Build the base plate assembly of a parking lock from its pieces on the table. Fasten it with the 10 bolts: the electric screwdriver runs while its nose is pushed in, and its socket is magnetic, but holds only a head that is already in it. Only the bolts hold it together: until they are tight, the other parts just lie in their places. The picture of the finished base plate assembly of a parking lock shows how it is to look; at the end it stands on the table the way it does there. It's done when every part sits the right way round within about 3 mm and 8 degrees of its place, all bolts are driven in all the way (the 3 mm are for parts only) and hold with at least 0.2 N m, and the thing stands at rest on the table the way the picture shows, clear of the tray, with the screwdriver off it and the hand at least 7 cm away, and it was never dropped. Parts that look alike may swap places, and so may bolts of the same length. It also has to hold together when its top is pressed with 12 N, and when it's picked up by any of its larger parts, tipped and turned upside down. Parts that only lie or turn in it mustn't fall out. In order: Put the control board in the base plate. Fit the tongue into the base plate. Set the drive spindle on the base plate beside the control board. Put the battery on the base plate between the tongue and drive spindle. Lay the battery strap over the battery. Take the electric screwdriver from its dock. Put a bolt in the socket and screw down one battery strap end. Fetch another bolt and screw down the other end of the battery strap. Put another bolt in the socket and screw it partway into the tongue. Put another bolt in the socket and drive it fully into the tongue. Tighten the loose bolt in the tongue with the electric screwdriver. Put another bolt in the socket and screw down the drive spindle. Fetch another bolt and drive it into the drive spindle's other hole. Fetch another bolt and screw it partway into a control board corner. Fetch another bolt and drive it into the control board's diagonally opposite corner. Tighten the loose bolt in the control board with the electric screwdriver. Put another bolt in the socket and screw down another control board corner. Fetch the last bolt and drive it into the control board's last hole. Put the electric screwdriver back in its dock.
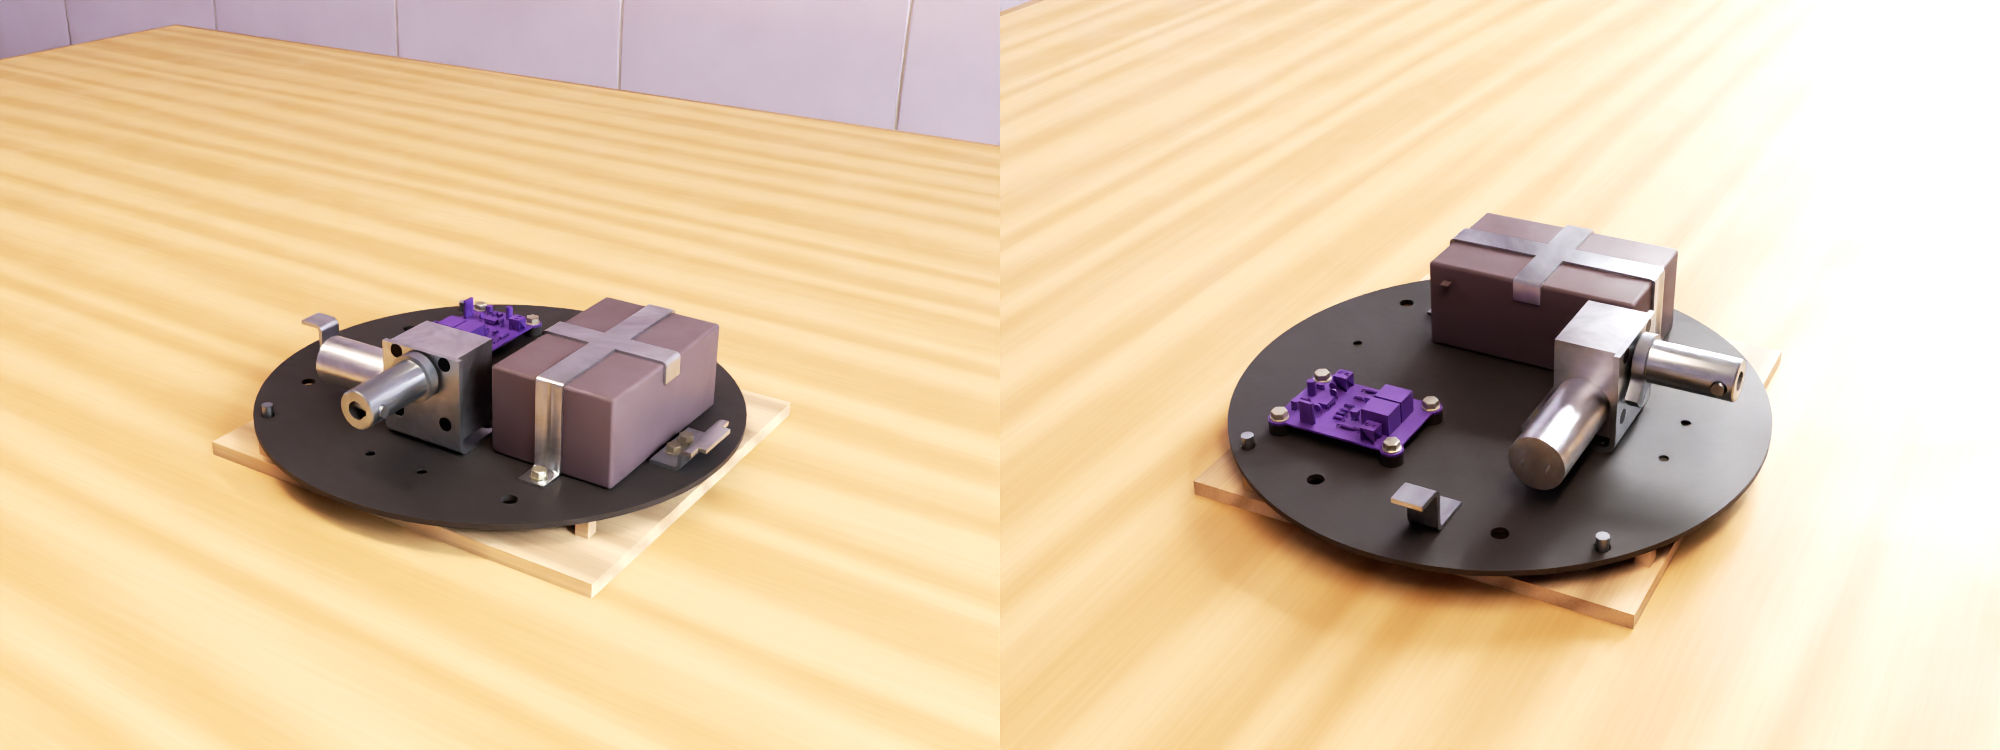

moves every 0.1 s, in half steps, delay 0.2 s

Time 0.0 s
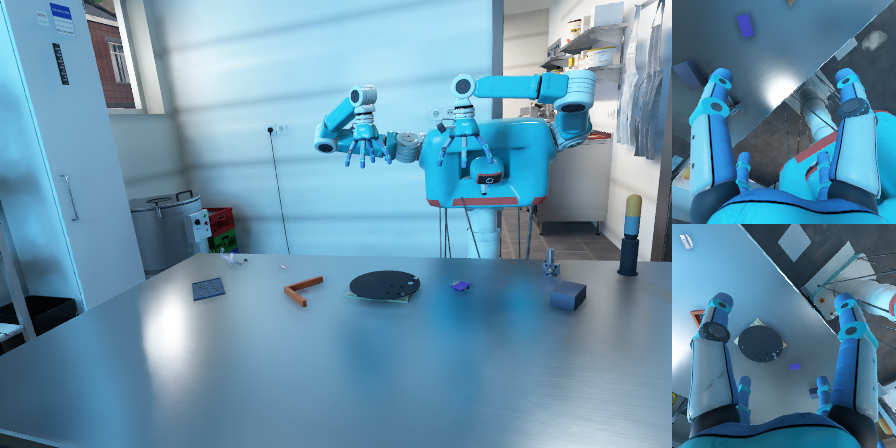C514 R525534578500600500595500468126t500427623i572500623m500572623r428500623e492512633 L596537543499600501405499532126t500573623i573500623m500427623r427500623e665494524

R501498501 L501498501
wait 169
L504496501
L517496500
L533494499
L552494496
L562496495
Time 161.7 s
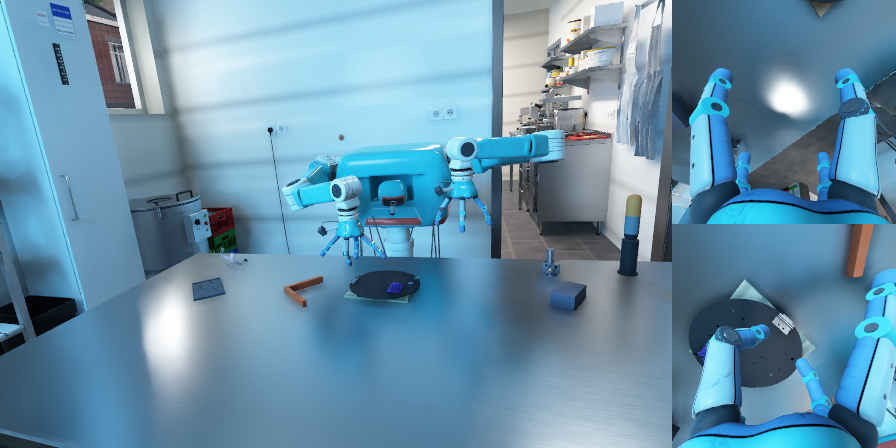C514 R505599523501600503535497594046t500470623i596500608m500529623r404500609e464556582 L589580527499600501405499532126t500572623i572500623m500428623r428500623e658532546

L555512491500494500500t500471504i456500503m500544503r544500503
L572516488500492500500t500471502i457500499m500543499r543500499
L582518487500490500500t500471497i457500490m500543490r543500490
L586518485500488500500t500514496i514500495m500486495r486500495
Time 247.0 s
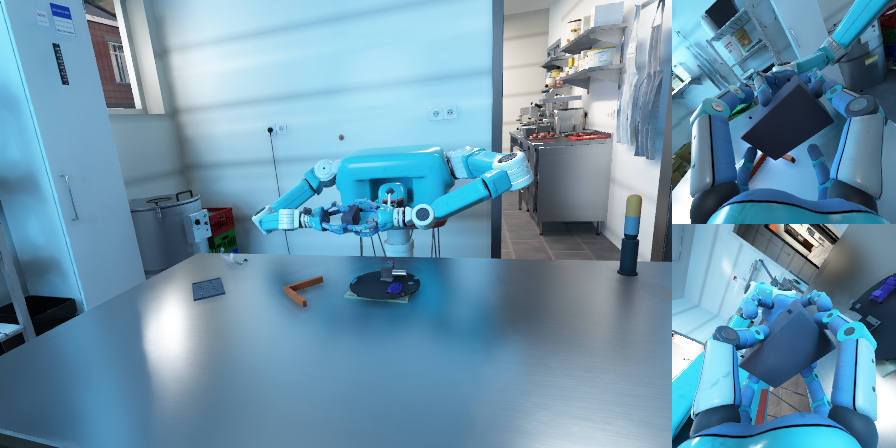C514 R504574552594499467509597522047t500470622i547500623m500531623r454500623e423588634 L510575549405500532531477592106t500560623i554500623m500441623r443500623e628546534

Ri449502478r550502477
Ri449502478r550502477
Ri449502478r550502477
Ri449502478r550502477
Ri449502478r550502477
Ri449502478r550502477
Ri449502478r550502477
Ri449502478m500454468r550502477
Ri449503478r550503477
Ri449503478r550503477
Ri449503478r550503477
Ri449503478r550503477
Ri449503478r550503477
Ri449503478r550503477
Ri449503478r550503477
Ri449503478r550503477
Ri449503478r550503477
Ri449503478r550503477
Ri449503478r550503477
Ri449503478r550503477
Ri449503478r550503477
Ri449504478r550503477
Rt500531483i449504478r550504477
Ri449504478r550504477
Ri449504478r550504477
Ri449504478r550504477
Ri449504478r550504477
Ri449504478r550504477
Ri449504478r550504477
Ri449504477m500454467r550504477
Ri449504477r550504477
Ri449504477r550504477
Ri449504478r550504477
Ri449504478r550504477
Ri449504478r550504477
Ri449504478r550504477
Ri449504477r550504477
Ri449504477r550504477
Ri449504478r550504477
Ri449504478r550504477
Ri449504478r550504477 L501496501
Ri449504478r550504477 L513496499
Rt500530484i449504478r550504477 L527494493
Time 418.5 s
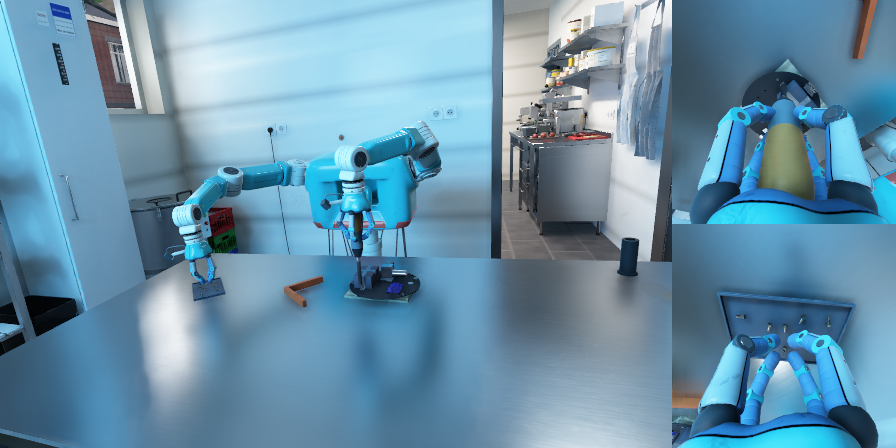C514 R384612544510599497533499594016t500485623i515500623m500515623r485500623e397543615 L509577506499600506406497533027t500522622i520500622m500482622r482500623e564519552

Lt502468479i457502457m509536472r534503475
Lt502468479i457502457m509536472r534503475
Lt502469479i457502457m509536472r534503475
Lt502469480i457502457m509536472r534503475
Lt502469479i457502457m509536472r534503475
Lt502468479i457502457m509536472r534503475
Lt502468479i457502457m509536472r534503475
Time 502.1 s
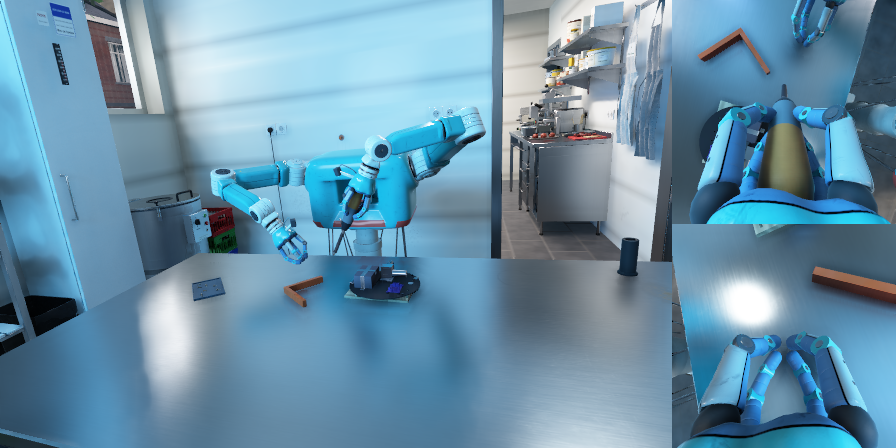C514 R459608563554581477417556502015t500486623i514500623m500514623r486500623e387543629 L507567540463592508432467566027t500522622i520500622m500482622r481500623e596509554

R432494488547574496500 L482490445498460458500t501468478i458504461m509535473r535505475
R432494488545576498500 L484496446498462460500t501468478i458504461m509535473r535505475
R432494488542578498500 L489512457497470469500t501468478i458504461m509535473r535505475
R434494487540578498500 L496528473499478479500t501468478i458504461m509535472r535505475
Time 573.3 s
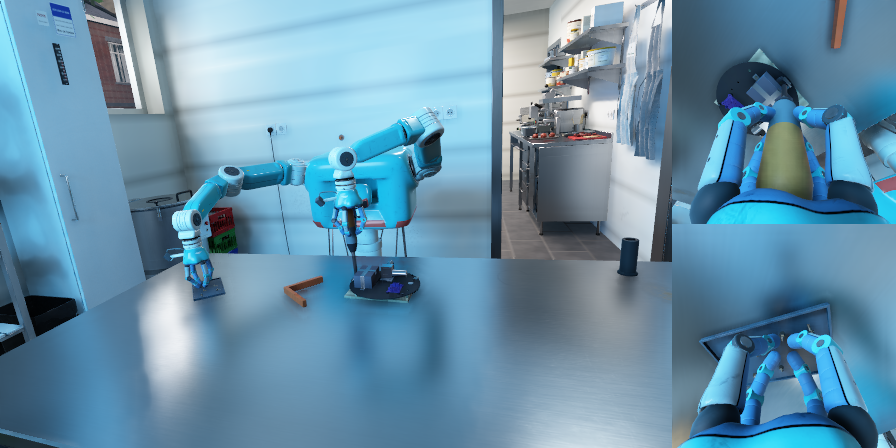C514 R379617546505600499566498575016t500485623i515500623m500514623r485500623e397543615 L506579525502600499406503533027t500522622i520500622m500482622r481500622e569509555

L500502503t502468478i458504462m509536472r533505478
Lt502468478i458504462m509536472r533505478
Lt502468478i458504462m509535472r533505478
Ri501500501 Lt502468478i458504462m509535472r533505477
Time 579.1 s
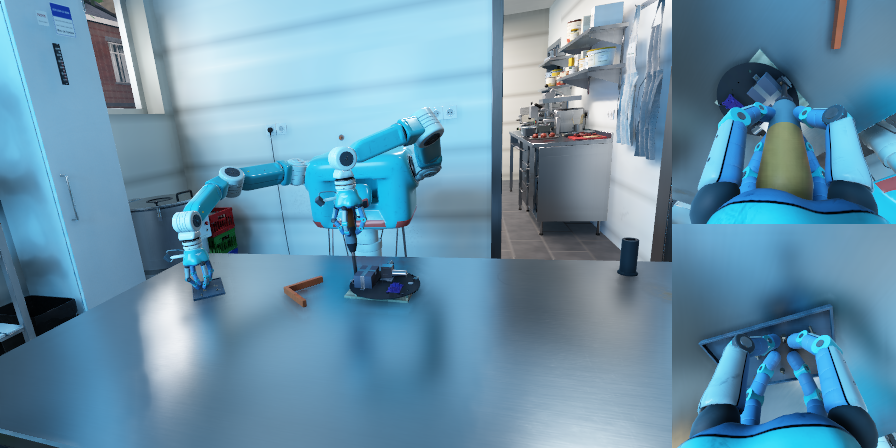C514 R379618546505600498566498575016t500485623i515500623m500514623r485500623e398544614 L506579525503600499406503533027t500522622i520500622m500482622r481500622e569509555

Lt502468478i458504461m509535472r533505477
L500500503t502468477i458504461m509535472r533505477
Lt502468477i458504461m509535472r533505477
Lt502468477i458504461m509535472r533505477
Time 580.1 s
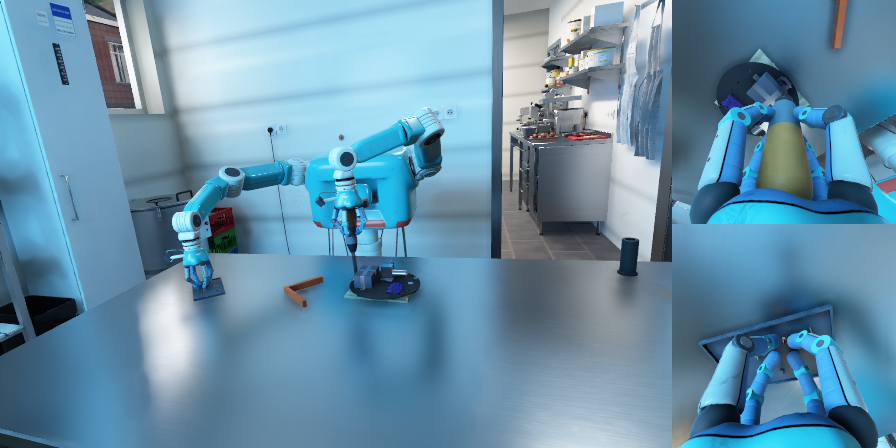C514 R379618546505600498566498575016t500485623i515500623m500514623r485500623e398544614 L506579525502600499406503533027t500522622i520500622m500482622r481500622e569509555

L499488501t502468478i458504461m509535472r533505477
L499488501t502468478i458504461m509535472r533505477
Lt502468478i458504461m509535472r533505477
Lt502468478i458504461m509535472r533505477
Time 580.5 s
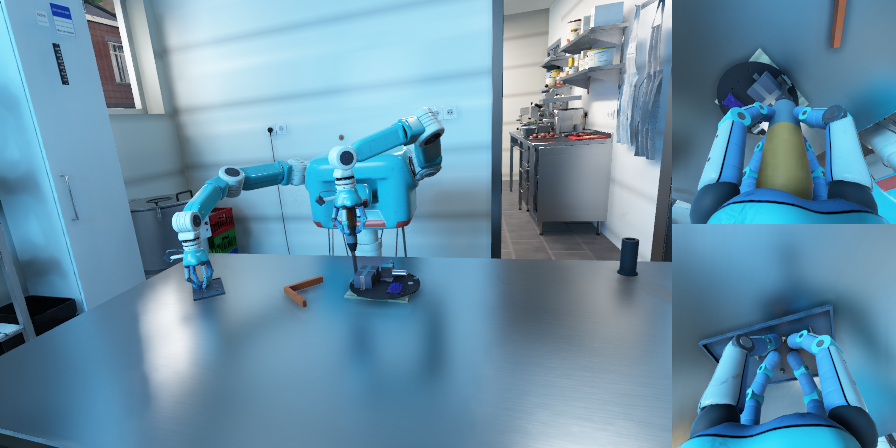C514 R379618546505600498566498575016t500485623i515500623m500514623r485500623e398544614 L506578525503600499406503533027t500522622i520500622m500482622r481500622e569509555

Lt502468478i458504461m509535473r533505477
Lt502468478i458504461m509535473r533505477
Lt502468478i458504461m509535472r533505477
Lt502468478i458504461m509535472r533505477
Lt502468478i458504461m509535472r533505477
Lt502468478i458504461m509535473r533505477
Lt502468478i458504461m509535473r533505477
Lt502468478i458504461m509535473r533505477
Lt502468478i458504461m509535472r533505477
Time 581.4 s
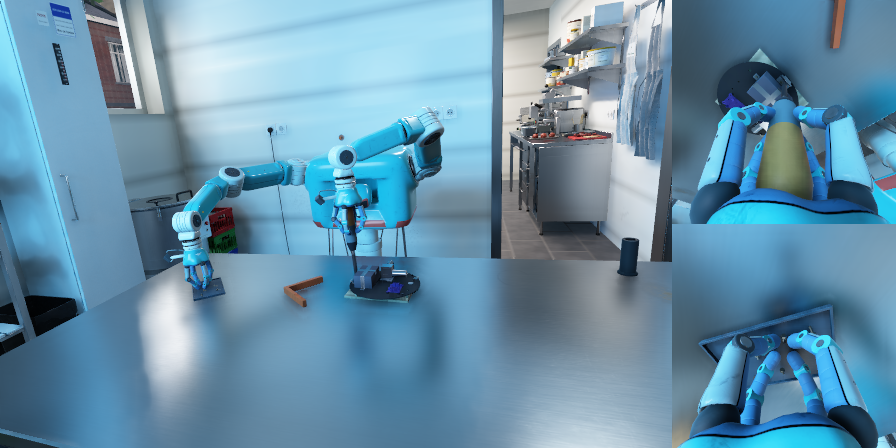C514 R379618546505600498566498575016t500485623i515500623m500514623r485500623e398544614 L506578525503600499406503533027t500522622i520500622m500482622r481500622e569509555

Lt502468478i458504461m509535472r533505477
Lt502468478i458504461m509535473r533505477
Lt502468478i458504461m509535473r533505477
Lt502468478i458504461m509535473r533505477
Lt502468478i458504461m509535473r533505477
Lt502468478i458504461m509535473r533505477
Lt502468478i458504461m509535473r533505477
Lt502468478i458504461m509535473r533505477
Lt502468478i458504461m509535473r533505477
Lt502468478i458504461m509535473r533505477
Lt502468478i458504461m509535473r533505477
Lt502468478i458504461m509535473r533505477
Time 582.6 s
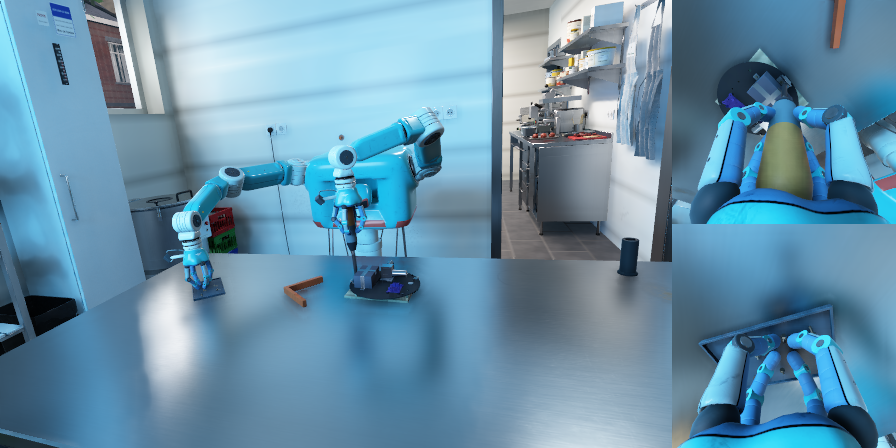C514 R379618546505600498566498575016t500485623i515500623m500514623r485500623e398544614 L506578525503600499406503533027t500522622i520500622m500482622r481500622e569509555

Lt502468478i458504461m509535473r533505477
Lt502468478i458504461m509535473r533505477
Lt502468478i458504461m509535473r533505477
Lt502468478i458504461m509535473r533505477
Lt502468478i458504461m509535473r533505477
Lt502468478i458504461m509535473r533505477
Lt502468478i458504461m509535473r533505477
Lt502468478i458504461m509535473r533505477
Lt502468478i458504461m509535473r533505477
Lt502468478i458504461m509535473r533505477
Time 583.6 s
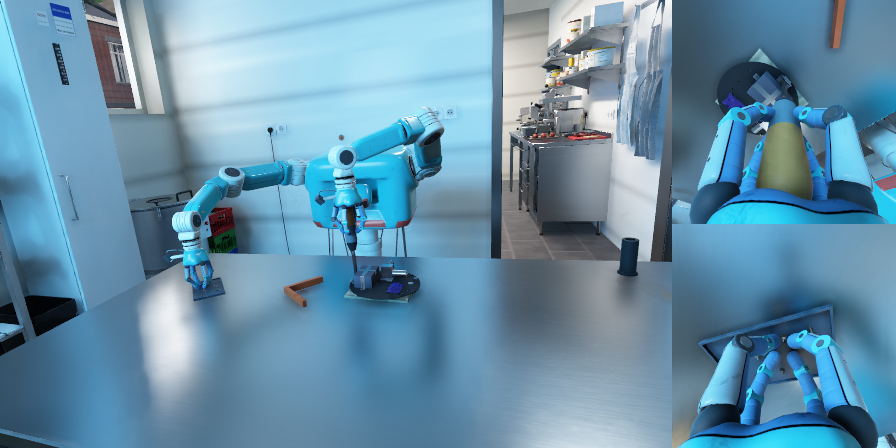C514 R379618546505600498566498575016t500485623i515500623m500514623r485500623e398544614 L506578525503600499406503533027t500522622i520500622m500482622r481500622e569509555

Lt502468478i458504461m509535473r533505477
Lt502468478i458504461m509535473r533505477
L500498500t502468478i458504461m509535473r533505477
Lt502468478i458504461m509535473r533505477
L501498501t502468478i458504461m509535473r533505477
Lt502468478i458504461m509535473r533505477
L501498501t502468478i458504461m509535473r533505477
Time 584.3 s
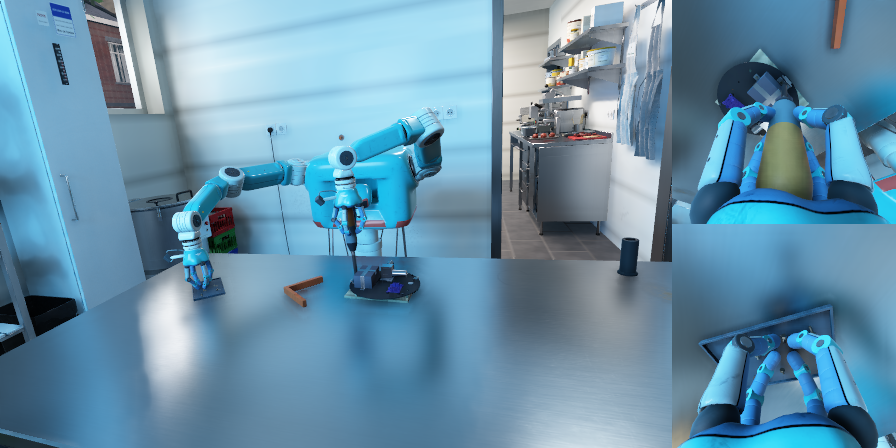C514 R379618546505600498566498575016t500485623i515500623m500514623r485500623e398544614 L506578525503600499406503533027t500522622i520500622m500482622r481500622e569509555

L501500501t502468478i458504461m509535473r533505477
L500500503t502468478i458504461m509535473r533505477
L500498503t502468478i458504461m509535473r533505477
L500498503t502468478i458504461m509535473r533505477
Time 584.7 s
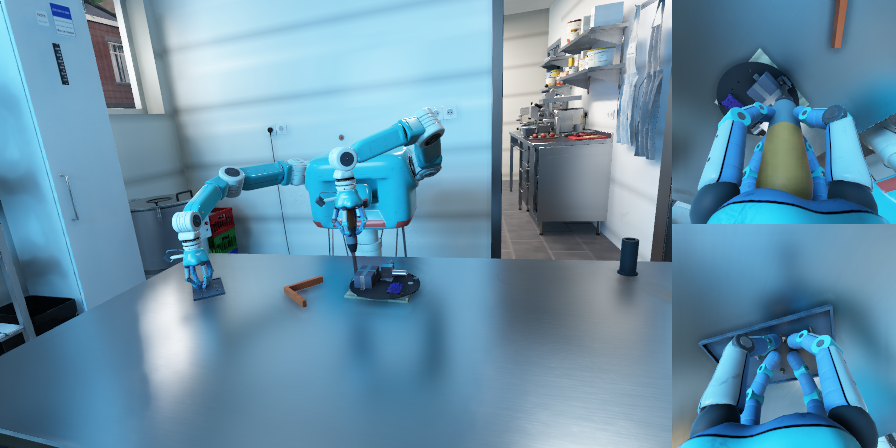C514 R379618546505600498566498575016t500485623i515500623m500514623r485500623e398544614 L506579525502600499406503533027t500522622i520500622m500482622r481500622e569510555

L501498501t502468478i458504461m509535473r533505477
Lt502468478i458504461m509535473r533505477
Lt502468478i458504461m509535473r533505477
Lt502468478i458504461m509535473r533505477
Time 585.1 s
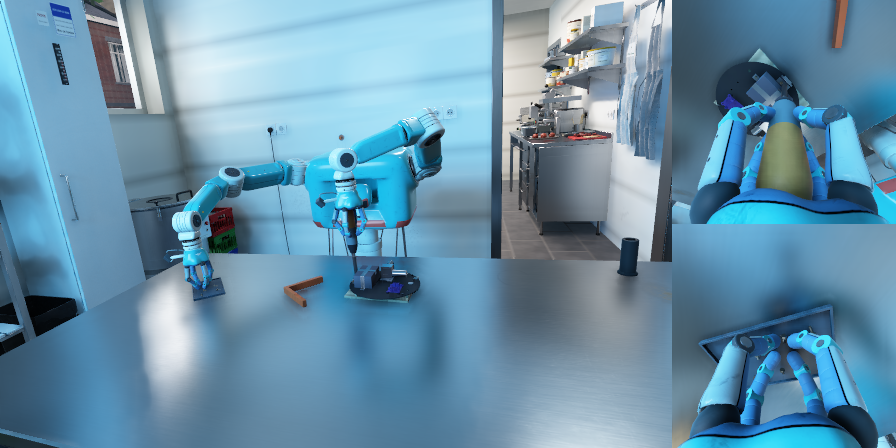C514 R379618546505600498566498575016t500485623i515500623m500514623r485500623e398544614 L506579525503600499406503533027t500522622i520500622m500482622r481500622e569510554

Lt502468478i458504461m509535473r533505477
Lt502468478i458504461m509535473r533505477
Lt502468478i458504461m509535473r533505477
Lt502468478i458504461m509535473r533505477
Lt502468478i458504461m509535473r533505477
Lt502468478i458504461m509535473r533505477
Lt502468478i458504461m509535473r533505477
Lt502468478i458504461m509535473r533505477
Lt502468478i458504461m509535473r533505477
Lt502468478i458504461m509535473r533505477
Lt502468478i458504461m509535473r533505477
Lt502468478i458504461m509535473r533505477
Lt502468478i458504461m509535473r533505477
Lt502468478i458504461m509535473r533505477
Lt502468478i458504461m509535473r533505477
Lt502468478i458504461m509535473r533505477
Lt502468478i458504461m509535473r533505477
Lt502468478i458504461m509535473r533505477
Lt502468478i458504461m509535473r533505477
Lt502468478i458504461m509535473r533505477
Lt502468478i458504461m509535473r533505477
Lt502468478i458504461m509535473r533505477
Lt502468478i458504461m509535473r533505477
Lt502468478i458504461m509535473r533505478
Lt502468478i458504461m509535473r533505478
Lt502468478i458504461m509535473r533505477
Lt502468478i458504461m509535473r533505477
Lt502468478i458504461m509535473r533505477
Lt502468478i458504461m509535473r533505478
Lt502468478i458504461m509535473r533505478
Lt502468478i458504461m509535473r533505477
Lt502468478i458504461m509535473r533505477
Lt502468478i458504461m509535473r533505477
Rt500505500i496500501m500495500r505500500 Lt502468478i458504461m509535473r533505478
R499502501i495500500 Lt502468478i458504461m509535473r533505478
Rt500505500i495500500m500495500r506500500 L501498501t502468478i458504461m509535473r533505477
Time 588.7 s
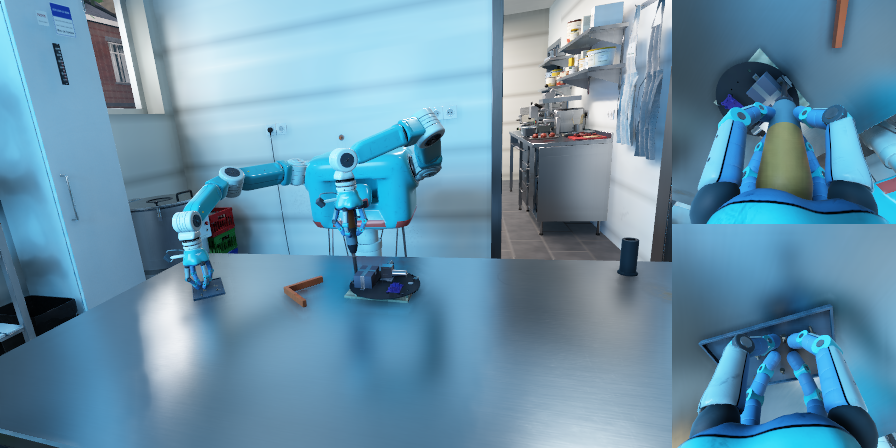C514 R379618546505600498566498575014t500486623i514500623m500514623r486500623e398544614 L506579525503600499406503533027t500522622i520500622m500482622r481500622e569510554

R500504500t500505500i494500500m500494500r506500500 L500500500t502468478i458504461m509535473r533505477
Rt500505500m500495500r506500500 L501502501t502468478i458504461m509535473r533505477
R500504503t500505500i495500500m500495500r506500499 L500502503t502468478i458504461m509535473r533505478
Rt500503499i497500499m500497499r503500498 L501506501t502468478i458504461m509535473r533505478
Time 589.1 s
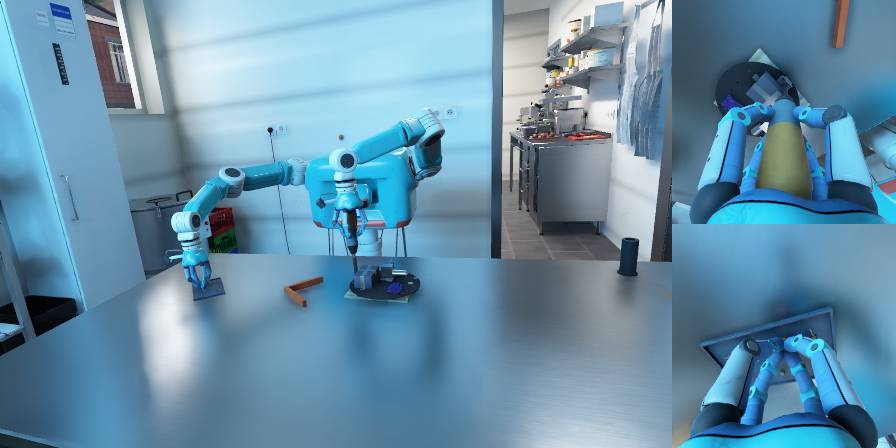C514 R379618546505600498566498575003t500492624i508500624m500508624r492500624e398544614 L506580525502600499406503533027t500522622i520500622m500482622r481500622e569510554

Rt500507496i490500495m500489494r512500494 L500508500t502468478i458504461m509535473r533505477
R499504501500500500500t500512493i483500490m500482489r519500489 L500508500t502468478i458504461m509535473r533505477
R497498503t500515491i479500486m500477485r524500485 Lt502468478i458504461m509535473r533505477
R497492503 Lt502468478i458504461m509535473r533505478
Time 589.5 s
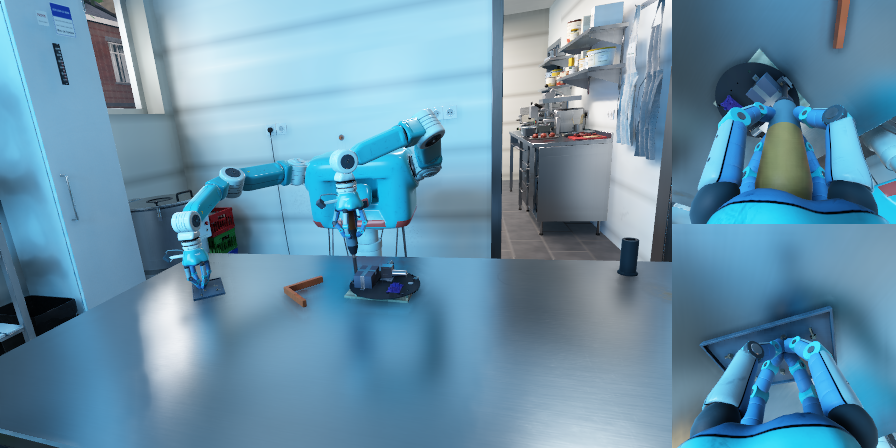C514 R379618546505600498566498575000t500495623i506500623m500507623r493500624e398544614 L506581525502600498406503533027t500522622i520500622m500482622r481500622e569510554

R499484501t500513492 L503504503t502468478i458504461m509535473r533505478
R501476501m500479486 Lt502468478i458504461m509535473r533505478
R501474501 L503506503t502468478i458504461m509535473r533505478
R500478500 Lt502468478i458504461m509535473r533505478
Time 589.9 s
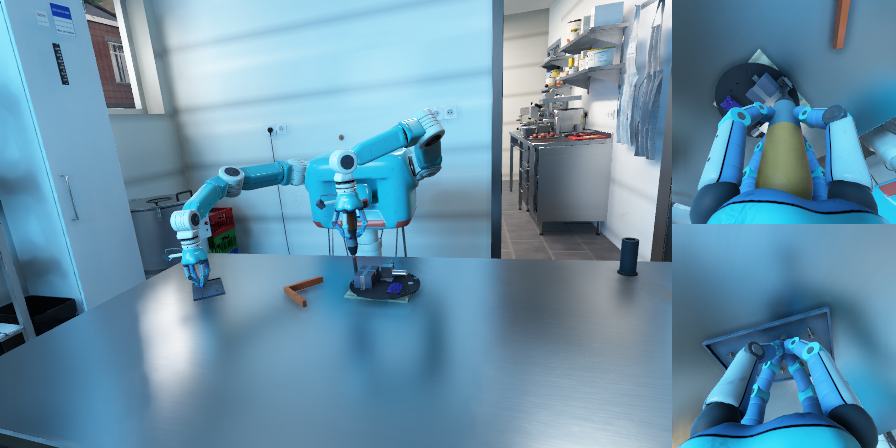C514 R379615546505600498566498575000t500495623i505500623m500506623r494500624e397543614 L506581525502600498406503533027t500522622i520500622m500482622r481500622e569510554

Lt502468478i458504461m509535473r533505478
R501494501 Lt502468478i458504461m509535473r533505478
Lt502468478i458504461m509535473r533505478
Lt502468478i458504461m509535473r533505478
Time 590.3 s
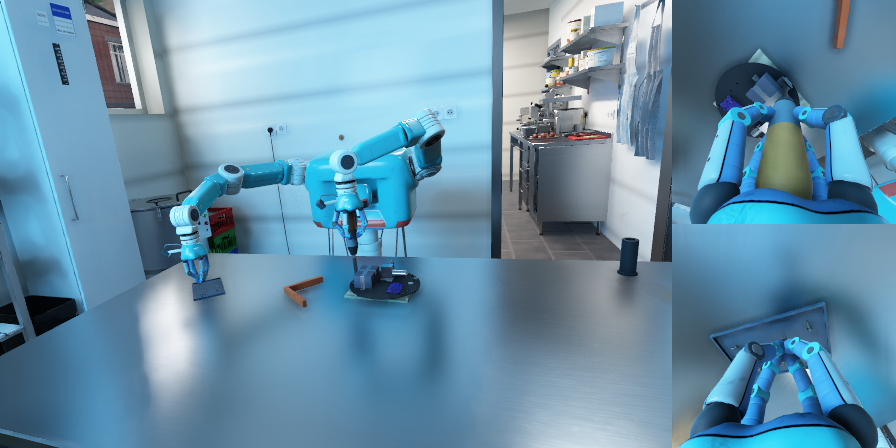C514 R379613546505600498566498575000t500495623i505500623m500506623r494500624e397541615 L506581525502600498406503533027t500522622i520500622m500482622r481500622e569510554

Lt502468478i458504461m509535473r533505478
Lt502468478i458504461m509535473r533505478
Lt502468478i458504461m509535473r533505478
Lt502468478i458504461m509535473r533505478
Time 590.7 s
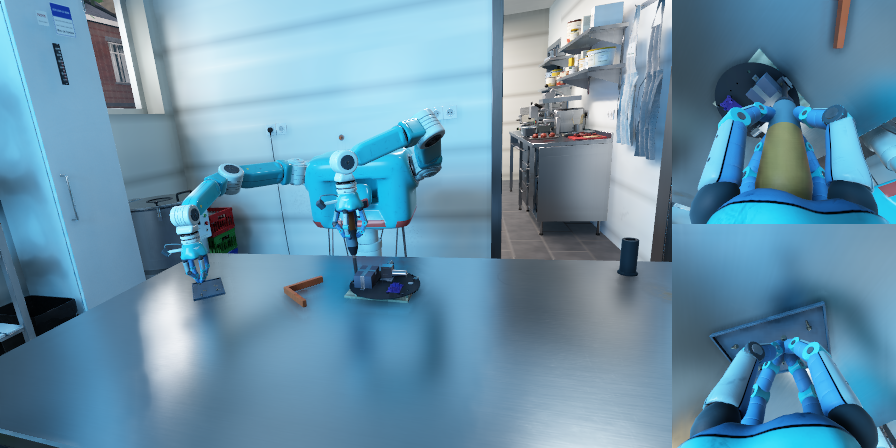C514 R379613546505600498566498575000t500495623i505500623m500506623r494500624e397541615 L506581525502600498406503533027t500522622i520500622m500482622r481500622e569510554

Lt502468478i458504461m509535473r533505478
Lt502468478i458504461m509535473r533505478
Lt502468478i458504461m509535473r533505478
Lt502468478i458504461m509535473r533505478
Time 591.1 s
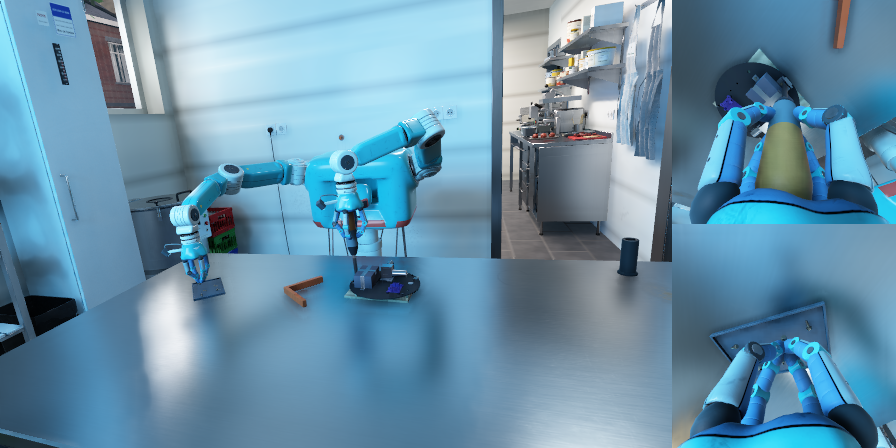C514 R379613546505600498566498575000t500495623i505500623m500506623r494500624e397541615 L506581525502600498406503533027t500522622i520500622m500482622r481500622e569510554

Lt502468478i458504461m509535473r533505478
Lt502468478i458504461m509535473r533505478
Lt502468478i458504461m509535473r533505478
Lt502468478i458504461m509535473r533505478
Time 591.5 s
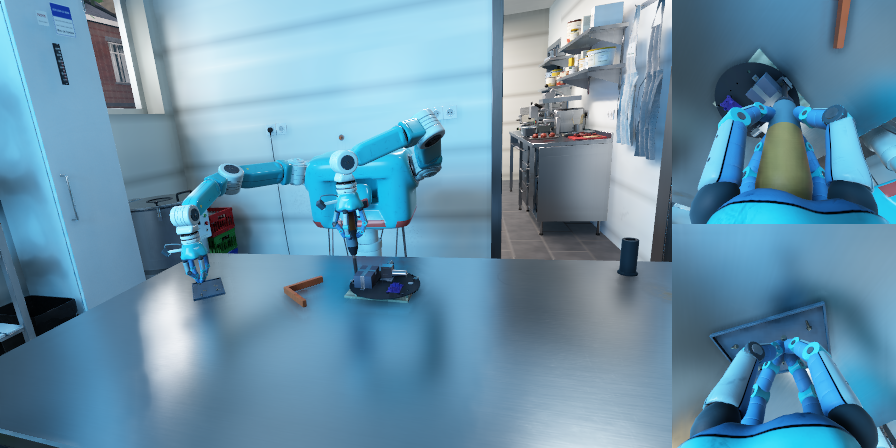C514 R379613546505600498566498575000t500495623i505500623m500506623r494500624e397541615 L506581525502600498406503533027t500522622i520500622m500482622r481500622e569510554

Lt502468478i457504461m509535473r533505478
Lt502468478i457504461m509535473r533505478
Lt502468478i458504461m509535473r533505478
Lt502468478i458504461m509535473r533505478
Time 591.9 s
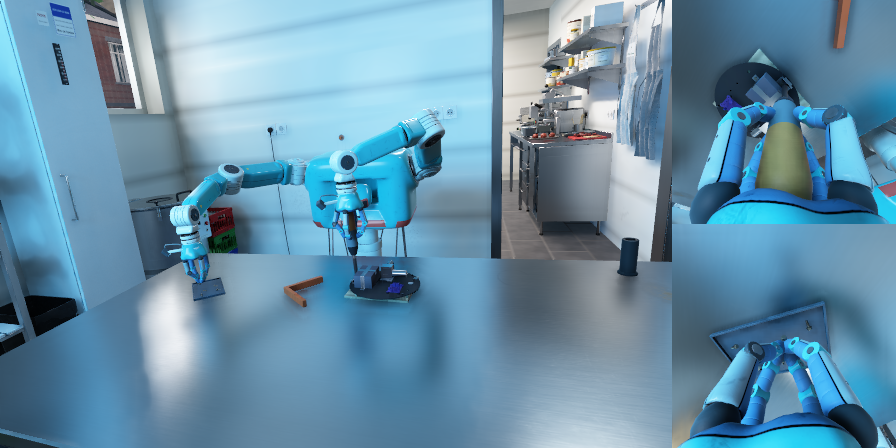C514 R379613546505600498566498575000t500495623i505500623m500506623r494500624e397541615 L506581525502600498406503533027t500522622i520500622m500482622r481500622e569510554

Lt502468478i458504461m509535473r533505478
Lt502468478i457504461m509535473r533505478
Lt502468478i457504461m509535473r533505478
Lt502468478i457504461m509535473r533505478
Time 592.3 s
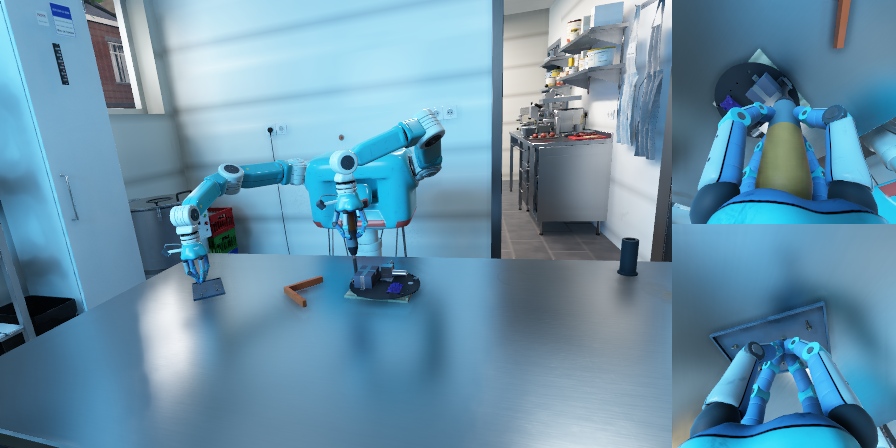C514 R379613546505600498566498575000t500495623i505500623m500506623r494500624e397541615 L506581525502600498406503533027t500522622i520500622m500482622r481500622e569511554

Lt502468478i457504461m509535473r533505478
Lt502468478i457504461m509535473r533505478
Lt502468478i457504461m509535473r533505478
Lt502468478i457504461m509535474r533505478
Lt502468478i457504460m509535473r533505478
Lt502468478i457504460m509535473r533505478
Lt502468478i457504460m509535473r533505478
Lt502468478i458504461m509535474r533505478
Lt502468478i458504461m509535474r533505478
Lt502468478i457504460m509535473r533505478
Lt502468478i457504460m509535473r533505478
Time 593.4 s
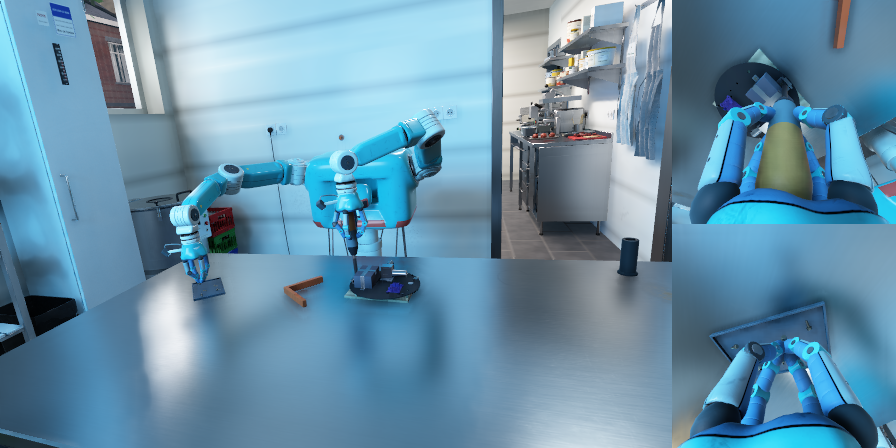C514 R379613546505600498566498575000t500495623i505500623m500506623r494500624e397541615 L506581525502600498406503533027t500522622i520500622m500482622r481500622e569511554

Lt502468478i457504460m509535473r533505478
Lt502468478i457504460m509535473r533505478
Lt502468478i457504460m509535473r533505478
Lt502468478i457504460m509535473r533505478
Lt502468478i457504460m509535473r533505478
Lt502468478i457504460m509535473r533505478
Lt502468478i457504460m509535473r533505478
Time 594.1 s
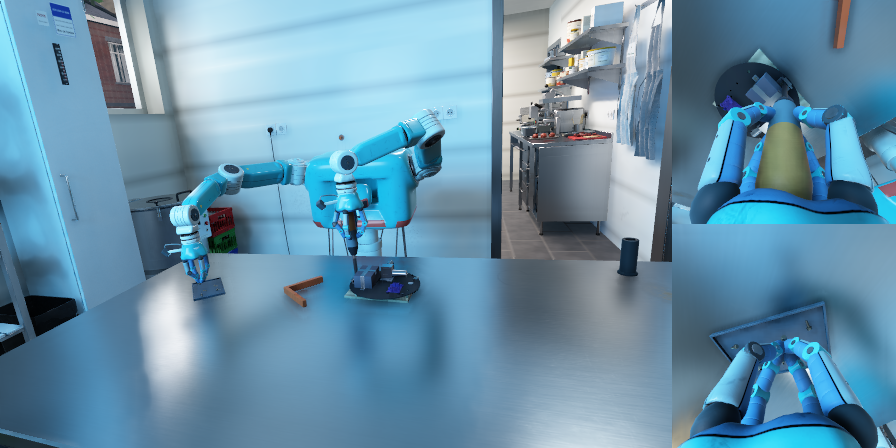C514 R379613546505600498566498575000t500495623i505500623m500506623r494500624e397541615 L506581525502600498406503533027t500522622i520500622m500482622r481500622e569511554

Lt502468478i457504460m509535473r533505478
Lt502468478i457504460m509535473r533505478
Lt502468478i457504460m509535473r533505478
Lt502468478i457504460m509535473r533505478
Lt502468478i457504460m509535473r533505478
Lt502468478i457504460m509535473r533505478
Lt502468478i457504460m509535473r533505478
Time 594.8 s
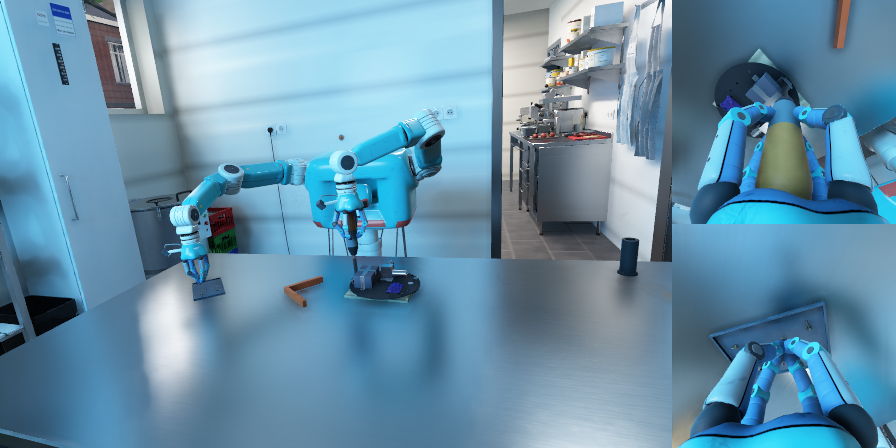C514 R379613546505600498566498575000t500495623i505500623m500506623r494500624e397541615 L506581525502600498406503533027t500522622i520500622m500482622r481500622e569511554

Lt502468478i457504460m509535473r533505478
Lt502468478i457504460m509535473r533505478
Lt502468478i457504460m509535473r533505478
Lt502468478i457504460m509535473r533505478
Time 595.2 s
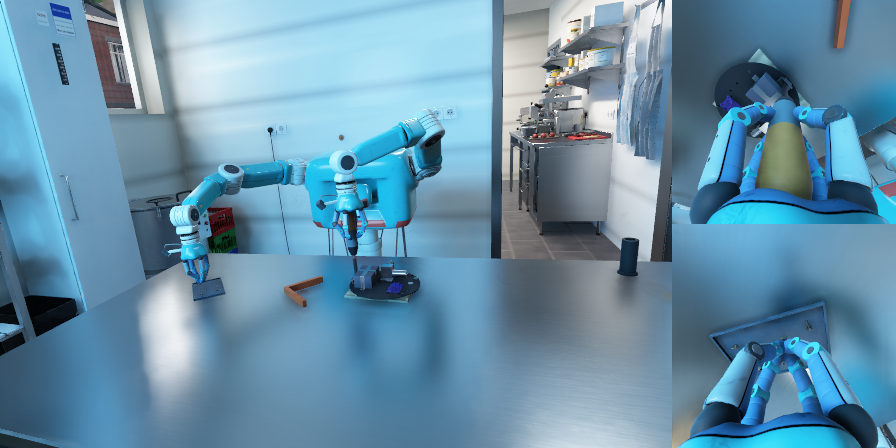C514 R379613546505600498566498575000t500495623i505500623m500506623r494500624e397541615 L506581525502600498406503533027t500522622i520500622m500482622r481500622e569511554

Lt502468478i457504460m509535473r533505478
Lt502468478i457504460m509535473r533505478
Lt502468478i457504460m509535473r533505478
Lt502468478i457504460m509535473r533505478
Lt502468478i457504460m509535473r533505478
